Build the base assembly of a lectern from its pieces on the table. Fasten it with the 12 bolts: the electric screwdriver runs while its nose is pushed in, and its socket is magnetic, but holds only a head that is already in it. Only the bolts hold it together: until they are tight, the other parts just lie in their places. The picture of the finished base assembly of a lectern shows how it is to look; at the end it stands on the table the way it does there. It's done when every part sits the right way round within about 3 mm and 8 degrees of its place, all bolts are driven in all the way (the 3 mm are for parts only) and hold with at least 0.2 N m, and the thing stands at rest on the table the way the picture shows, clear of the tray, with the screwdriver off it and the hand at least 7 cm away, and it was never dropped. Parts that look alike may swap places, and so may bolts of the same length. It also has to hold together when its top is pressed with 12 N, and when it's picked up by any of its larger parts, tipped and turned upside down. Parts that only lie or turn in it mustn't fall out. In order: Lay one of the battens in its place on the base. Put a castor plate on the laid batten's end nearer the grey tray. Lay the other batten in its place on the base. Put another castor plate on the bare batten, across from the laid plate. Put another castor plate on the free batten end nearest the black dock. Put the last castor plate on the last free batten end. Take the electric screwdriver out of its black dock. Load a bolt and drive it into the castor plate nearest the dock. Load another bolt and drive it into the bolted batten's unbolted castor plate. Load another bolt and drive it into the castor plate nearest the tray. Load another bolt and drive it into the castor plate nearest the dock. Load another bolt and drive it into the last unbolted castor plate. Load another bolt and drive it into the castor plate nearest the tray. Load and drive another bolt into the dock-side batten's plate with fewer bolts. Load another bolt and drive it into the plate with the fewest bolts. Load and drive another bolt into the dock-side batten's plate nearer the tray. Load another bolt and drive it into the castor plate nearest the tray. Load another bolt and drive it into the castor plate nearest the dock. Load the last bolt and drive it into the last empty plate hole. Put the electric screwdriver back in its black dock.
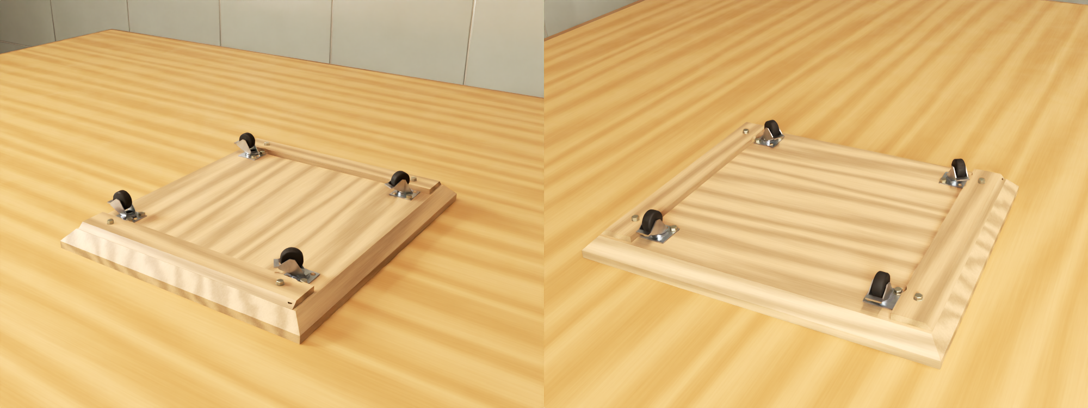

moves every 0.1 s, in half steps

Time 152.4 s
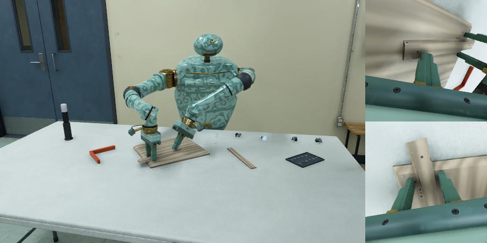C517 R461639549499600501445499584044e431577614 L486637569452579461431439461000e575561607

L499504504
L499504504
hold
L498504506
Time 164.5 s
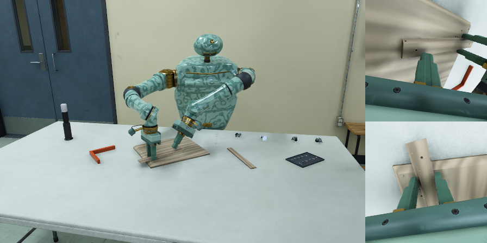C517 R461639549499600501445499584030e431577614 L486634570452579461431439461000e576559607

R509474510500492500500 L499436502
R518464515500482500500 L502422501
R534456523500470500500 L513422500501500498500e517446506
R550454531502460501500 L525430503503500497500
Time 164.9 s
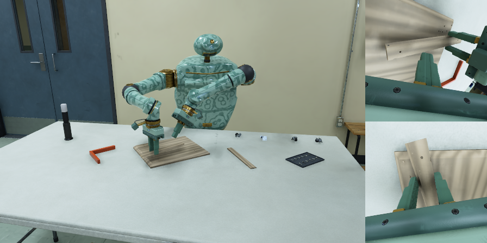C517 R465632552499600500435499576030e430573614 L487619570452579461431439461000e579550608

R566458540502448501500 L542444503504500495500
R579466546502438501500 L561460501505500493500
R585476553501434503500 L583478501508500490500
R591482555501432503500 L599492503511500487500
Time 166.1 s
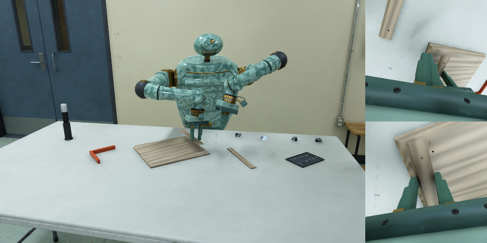C517 R514631581493600497409492459030e449568604 L547613573474594479419467451000e622536615

R512530507500490500500 L616508504513500483500
R503522503 L620508504513500483500
R501512503 L619508506513500483500
L617508507513500483500
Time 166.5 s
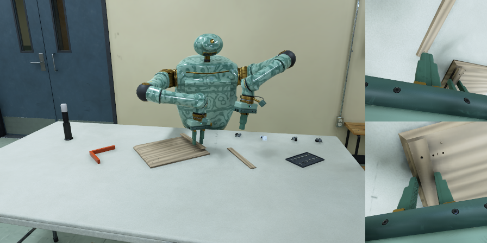C517 R516636582493600497411493454030e451571604 L569614574484598486416479449000e635536622

L615508506510500485500e550508531
L615506506510500485500e553520530
L607504505510498485500e545524527
L588504505509498486500e537522522
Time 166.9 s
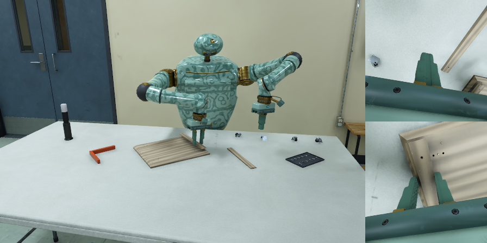C517 R516636582494600496411492455030e450572604 L596615576495600495415493448000e645539629

L564506505508500490500
L543500505505500493500
L527506508502500494500
hold
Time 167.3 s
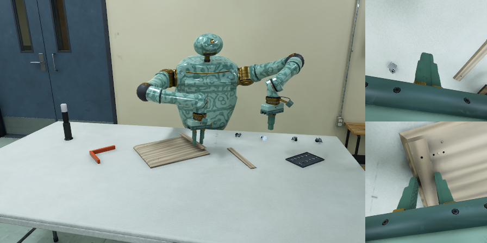C517 R516636583493600496411492455030e451571604 L606616577500600499415499448000e649541632

hold
R499498502
hold
hold
hold
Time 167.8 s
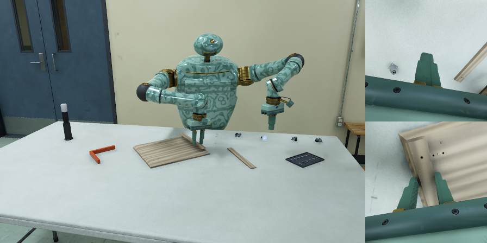C517 R516636582493600496411492455030e450572604 L606616577500600499415500448000e649541632

hold
L500498500
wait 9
R498500499501500496500
R497502497503500492500
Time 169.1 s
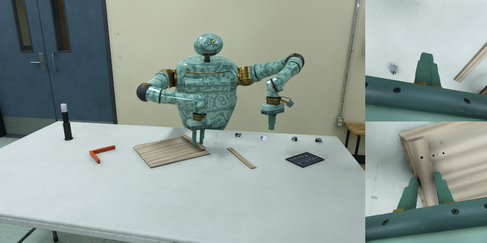C517 R516636582494600496411493455030e450572604 L606616577500600499415500448000e649541632

R496506499503502491500
R500508500505502491500
hold
R502502501501500498500
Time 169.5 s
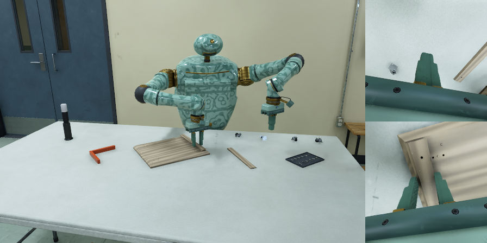C517 R516638582500600500411500455030e448574605 L606616577500600499415500448000e649541632

R501502503
R499502502
R499502502
R499504502
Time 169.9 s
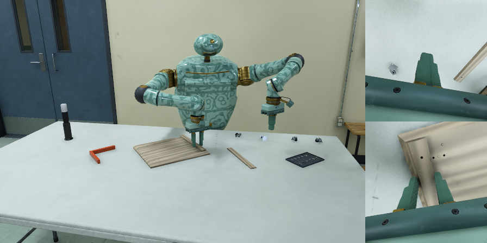C517 R516638582500600500411500455030e448575605 L606616577500600499415500448000e649541632

hold
R499502502
R501502503
hold
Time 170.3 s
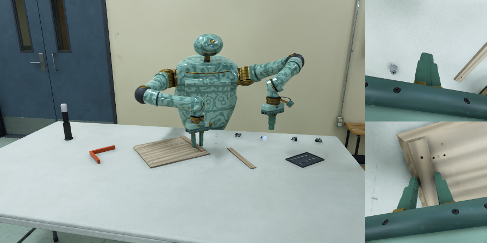C517 R516639582500600500411500455030e448575605 L606616577500600499415500448000e649541632

R499498502
hold
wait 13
R502500501500500500515
R500500500500500500510
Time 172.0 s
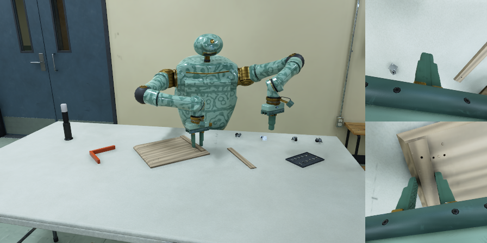C517 R516639582500600500411500455045e448575605 L606616577500600499415500448000e649541632

R500498500
hold
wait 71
R499496502
R499490502
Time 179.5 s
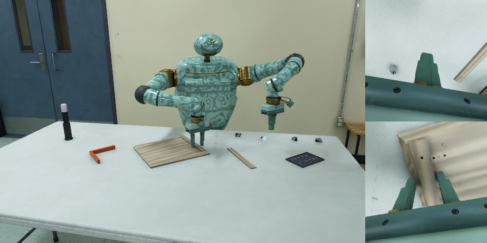C517 R516639582500600500411500455040e448575605 L606616577500600499415500448000e649541632

R500478500 L500498500
R502468501501498498500
R512464509500492496500
R523462517501484492500
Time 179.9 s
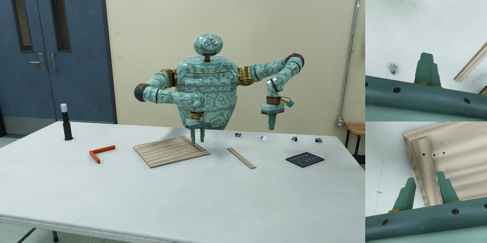C517 R517633583502600500412501453040e447572605 L606616576500600499415500448000e649541632

R539466532500472487500
R554470545500460483495
R570478560498448476500
R581486568496440471495
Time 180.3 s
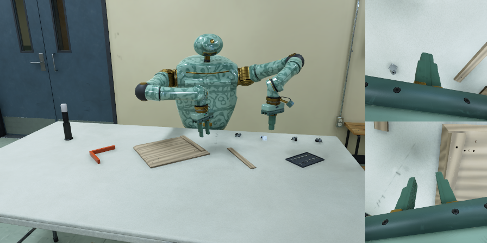C517 R527627592514599502429511430035e449571605 L606616576500600499415500448000e649541632

R588492573493434467500
R592494575489434466495
R593498577485434465500
R591500576482436463500
